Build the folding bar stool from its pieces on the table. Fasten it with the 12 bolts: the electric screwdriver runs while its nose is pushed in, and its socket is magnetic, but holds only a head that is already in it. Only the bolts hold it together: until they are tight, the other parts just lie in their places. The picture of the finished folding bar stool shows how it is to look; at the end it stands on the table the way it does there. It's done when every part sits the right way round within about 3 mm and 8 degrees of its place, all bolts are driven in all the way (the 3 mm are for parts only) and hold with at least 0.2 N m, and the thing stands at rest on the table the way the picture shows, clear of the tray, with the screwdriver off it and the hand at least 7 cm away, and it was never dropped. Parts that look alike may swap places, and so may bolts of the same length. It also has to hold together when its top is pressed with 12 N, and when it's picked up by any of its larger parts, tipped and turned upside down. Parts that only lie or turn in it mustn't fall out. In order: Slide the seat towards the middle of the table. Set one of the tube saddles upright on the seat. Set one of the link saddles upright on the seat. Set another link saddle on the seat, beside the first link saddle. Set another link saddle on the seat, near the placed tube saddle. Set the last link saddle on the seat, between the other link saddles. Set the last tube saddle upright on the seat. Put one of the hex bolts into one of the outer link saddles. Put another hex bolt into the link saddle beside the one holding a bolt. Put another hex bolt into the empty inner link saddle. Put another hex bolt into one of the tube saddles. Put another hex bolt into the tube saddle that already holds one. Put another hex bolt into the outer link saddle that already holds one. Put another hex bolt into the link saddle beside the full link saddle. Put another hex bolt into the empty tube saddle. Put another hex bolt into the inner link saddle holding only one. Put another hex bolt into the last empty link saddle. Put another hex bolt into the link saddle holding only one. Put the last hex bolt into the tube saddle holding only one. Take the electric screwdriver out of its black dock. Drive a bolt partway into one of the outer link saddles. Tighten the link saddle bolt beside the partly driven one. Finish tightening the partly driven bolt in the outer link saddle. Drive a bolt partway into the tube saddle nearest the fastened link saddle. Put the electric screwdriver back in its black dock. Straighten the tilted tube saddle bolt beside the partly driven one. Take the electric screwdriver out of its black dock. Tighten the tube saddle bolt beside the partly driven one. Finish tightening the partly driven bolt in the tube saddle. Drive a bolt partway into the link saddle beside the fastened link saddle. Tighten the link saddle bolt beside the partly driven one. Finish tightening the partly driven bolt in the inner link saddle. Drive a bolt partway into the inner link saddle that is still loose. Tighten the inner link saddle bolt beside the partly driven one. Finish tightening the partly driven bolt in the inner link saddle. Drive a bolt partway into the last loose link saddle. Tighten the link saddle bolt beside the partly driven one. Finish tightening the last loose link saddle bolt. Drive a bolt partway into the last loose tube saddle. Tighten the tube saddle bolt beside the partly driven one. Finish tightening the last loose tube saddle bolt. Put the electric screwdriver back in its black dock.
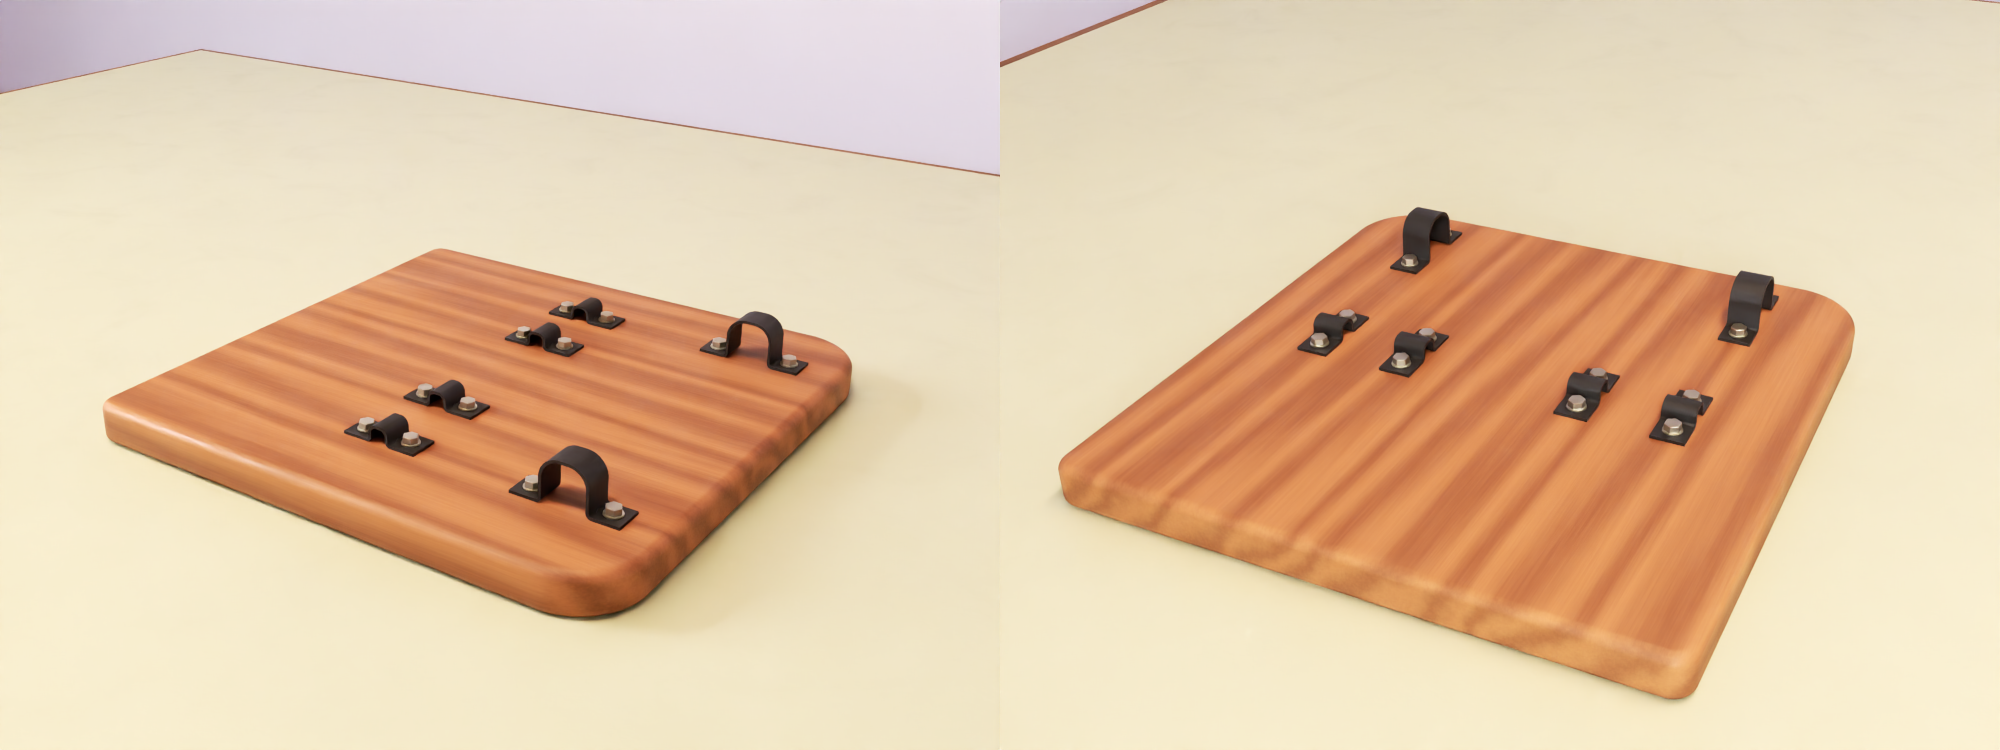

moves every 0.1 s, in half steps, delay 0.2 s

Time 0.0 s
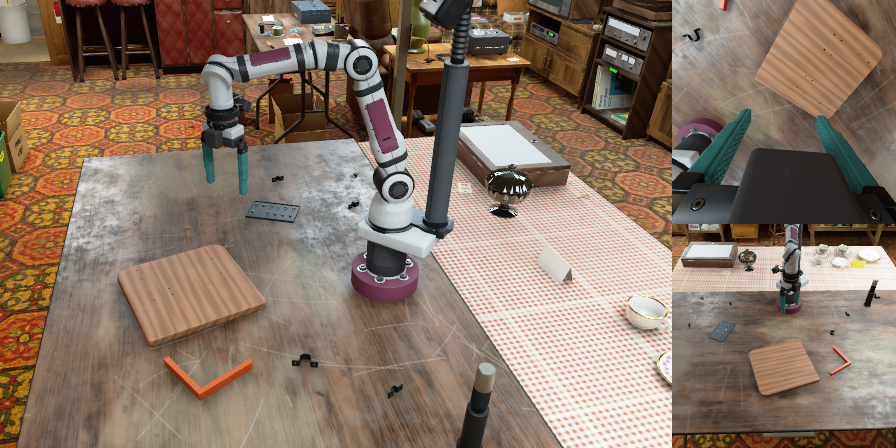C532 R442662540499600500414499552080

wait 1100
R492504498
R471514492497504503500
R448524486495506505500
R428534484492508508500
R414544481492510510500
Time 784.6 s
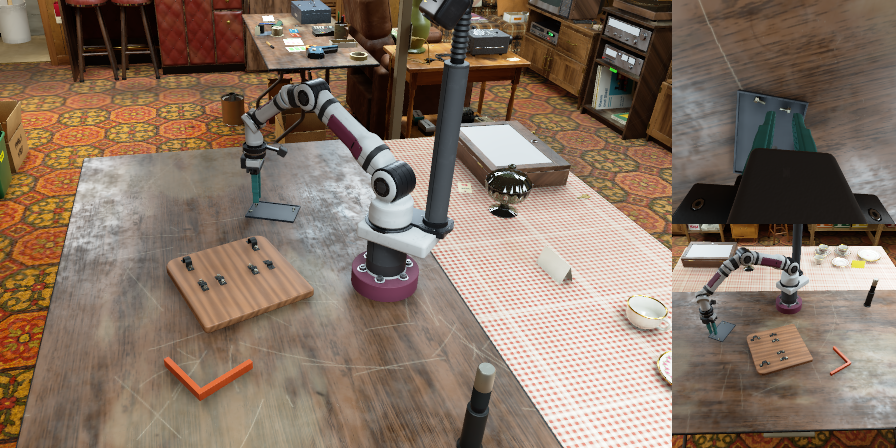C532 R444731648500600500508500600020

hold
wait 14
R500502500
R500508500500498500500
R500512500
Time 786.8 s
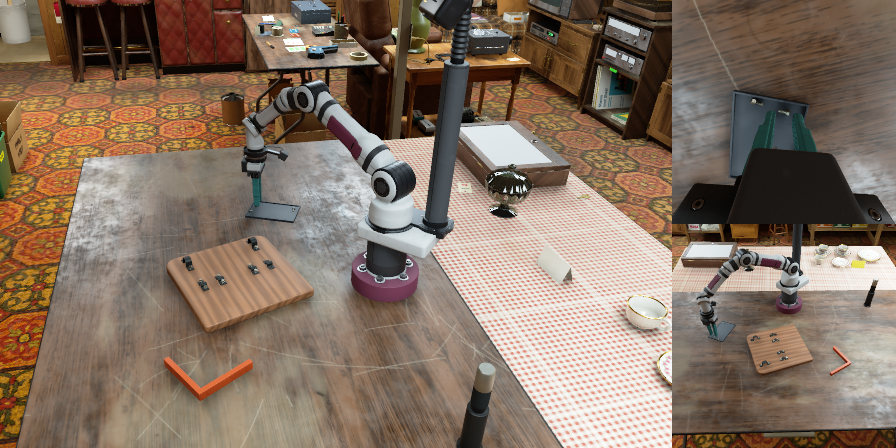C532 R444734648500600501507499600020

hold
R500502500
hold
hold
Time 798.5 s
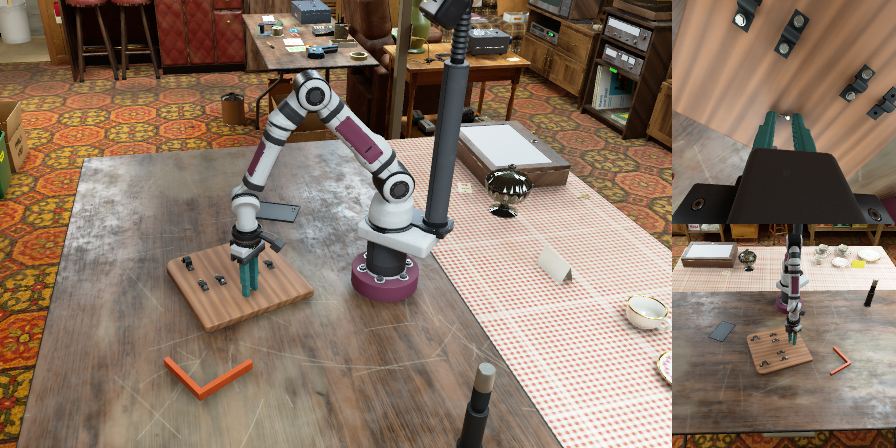C532 R452732536499600501551500586020

hold
hold
hold
hold
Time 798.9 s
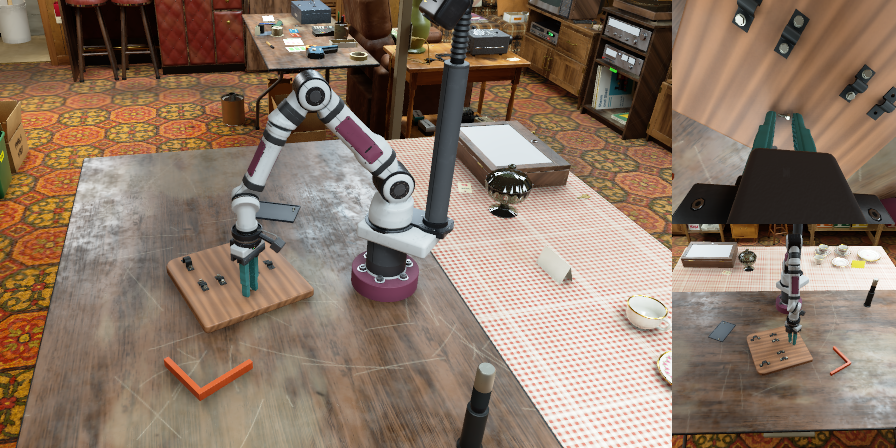C532 R452732536499600501551500586020

hold
hold
hold
hold
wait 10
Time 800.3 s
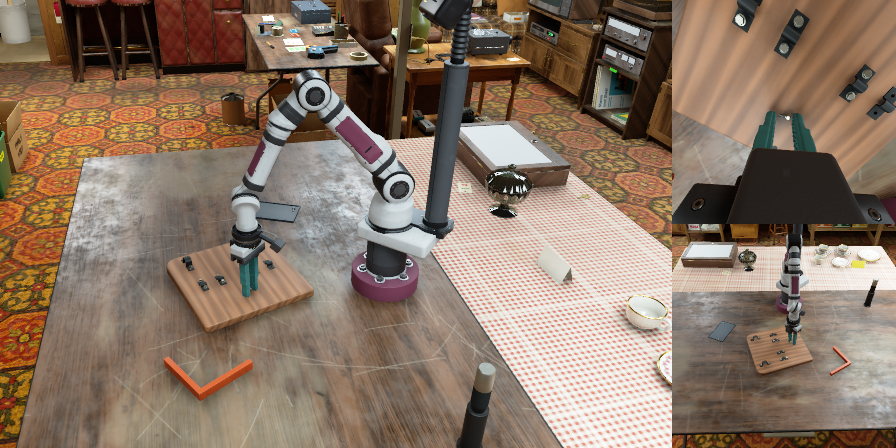C532 R452732536499600501551500586020

hold
hold
hold
hold
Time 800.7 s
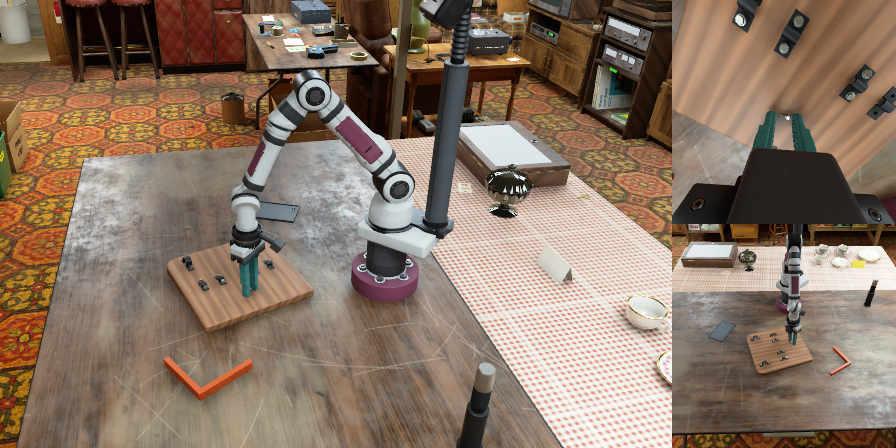C532 R452732536499600501551500586020

hold
hold
hold
hold
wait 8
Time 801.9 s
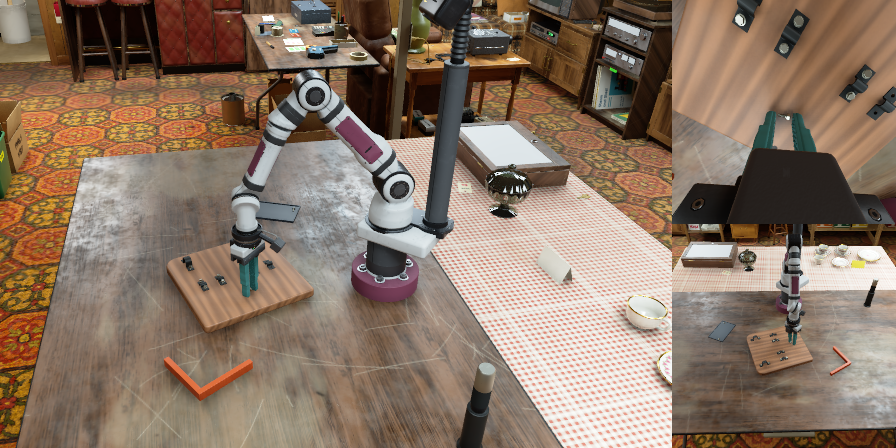C532 R452732536499600501551500586020

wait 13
R500498500
R500492500
R502484502498502500500
R503470505496508499500
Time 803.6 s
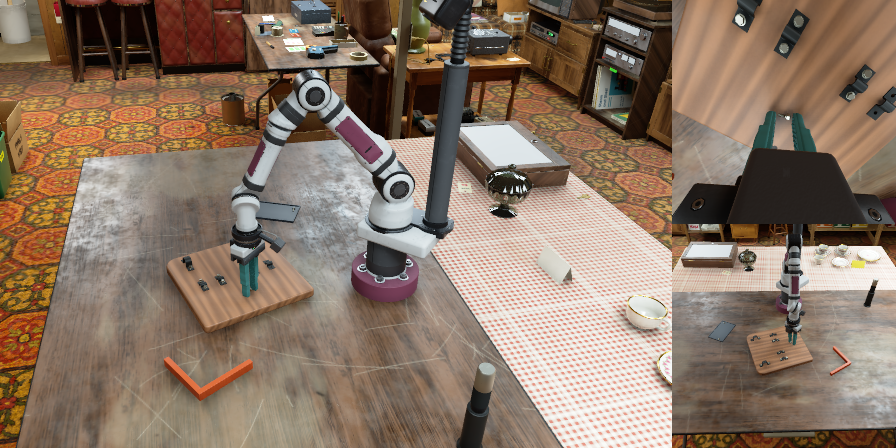C532 R452732536499600501551500586020

R510458510491516496494
R523458515482530490500
R535462518473540484500
R539466511467546483500
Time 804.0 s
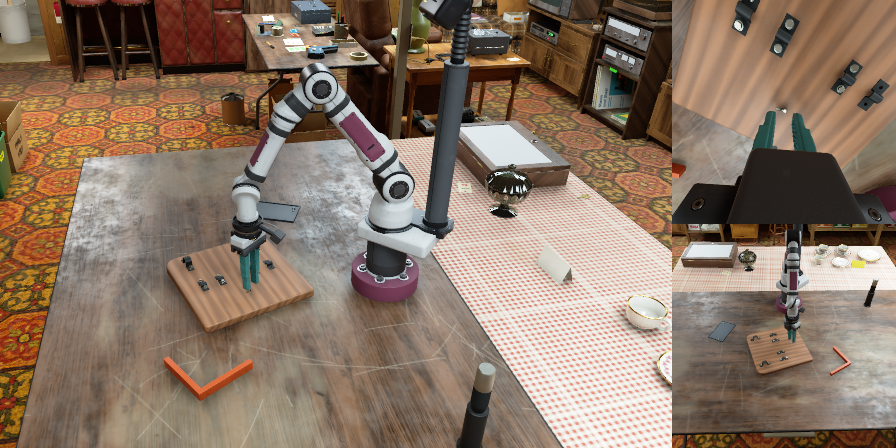C532 R453726537500600497556502583016

R539470500463546482500
R532474493461546483500
R525476487458546485500
R518480483458544487500
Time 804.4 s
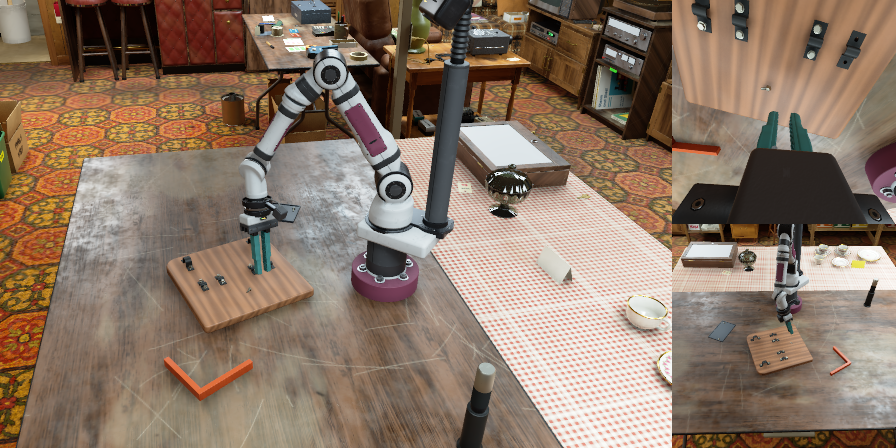C532 R460718539507596474579511560014

R510482484459544489500
R501486488459546491500
R493492492461548491500
R485498501463550492500
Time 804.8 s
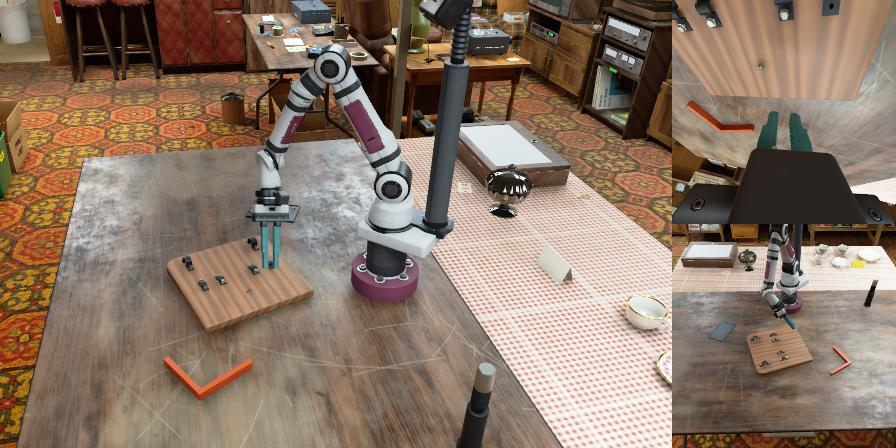C532 R464713536502583444595516526014

R480504508464552494500
R473514519468552495500
R472524527473552494500
R471538530477548493500
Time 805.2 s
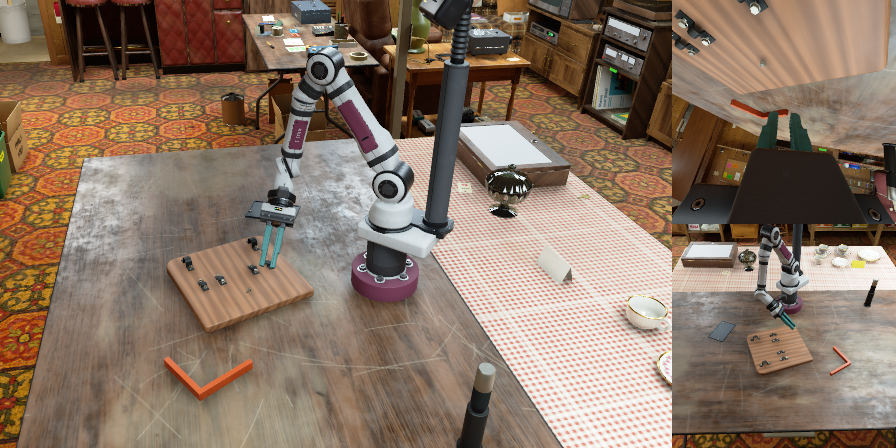C532 R461712536482565426598512486014

R473548529483542492500
R479550512491526494500
R486542497497512497500
R493524494
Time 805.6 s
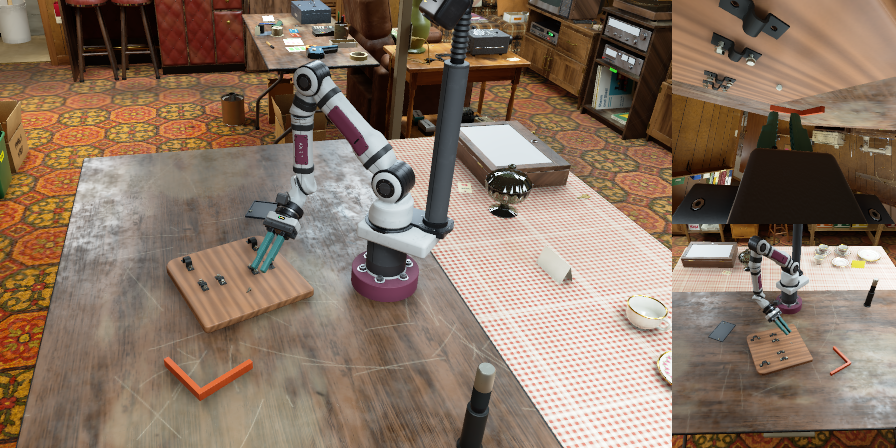C532 R455719542459553426588502452014

R498508498
hold
hold
hold
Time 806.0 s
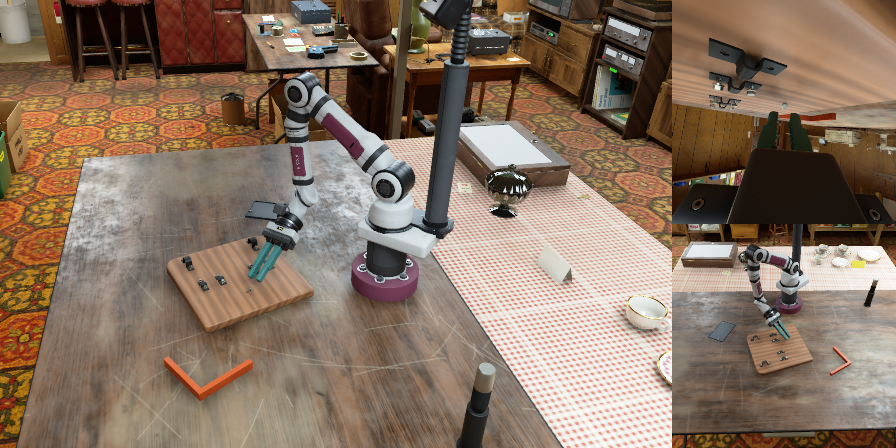C532 R453725542455552427585500448014

hold
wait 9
R497504495
R496508491
R492510490
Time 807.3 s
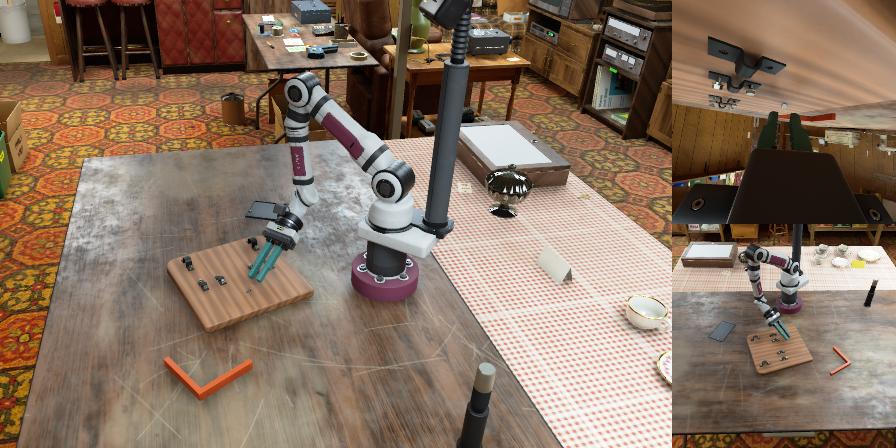C532 R453725542455552427585500448014

R492512488
R492510488
R490508488
R493508486
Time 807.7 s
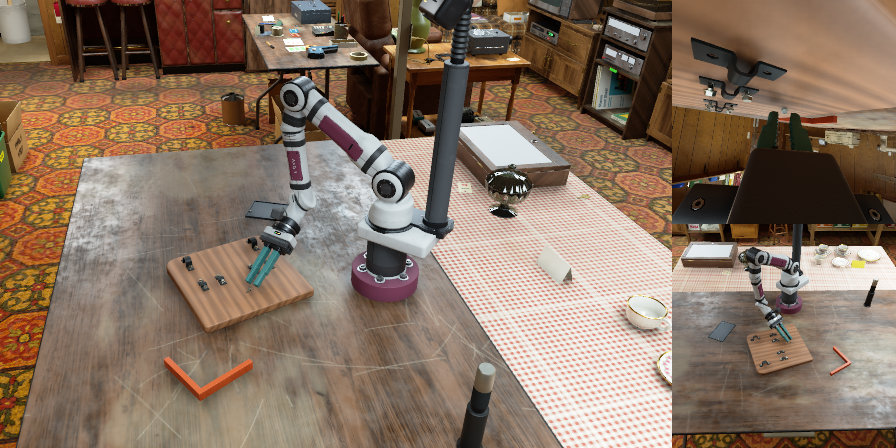C532 R451727539455552427585500448014

R494508489
R497506493
R498502498
hold
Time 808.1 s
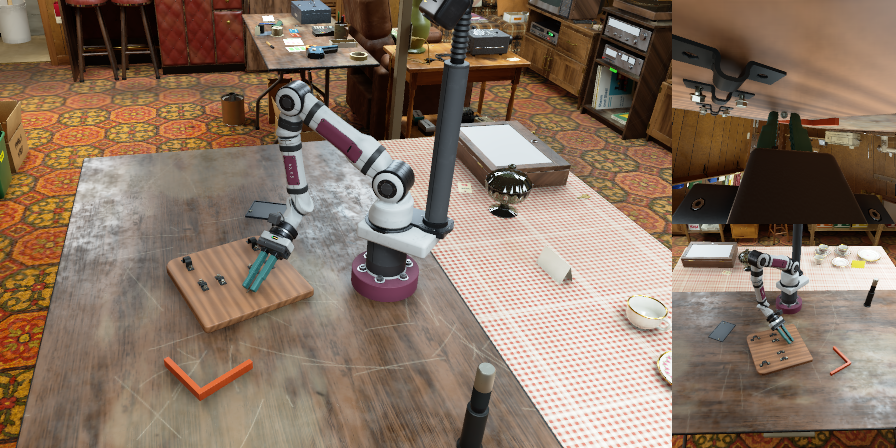C532 R450729537455552427585500448014

hold
hold
hold
R500502500
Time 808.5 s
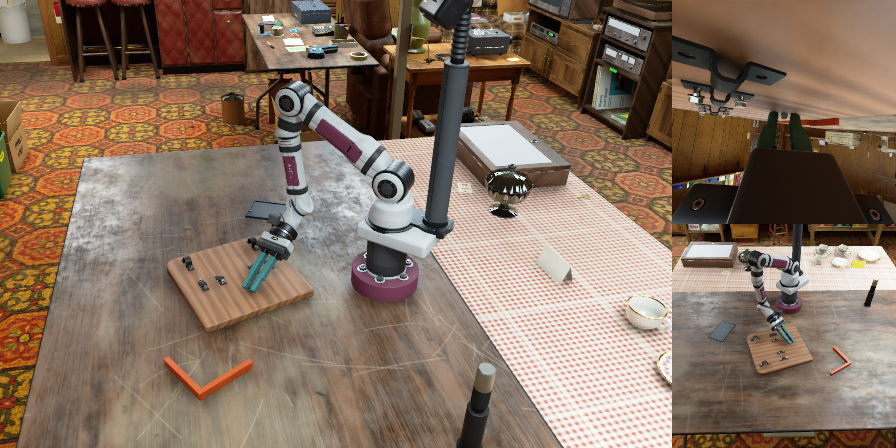C532 R450729537455552427585500448014

R500504500500500500486
hold
hold
hold
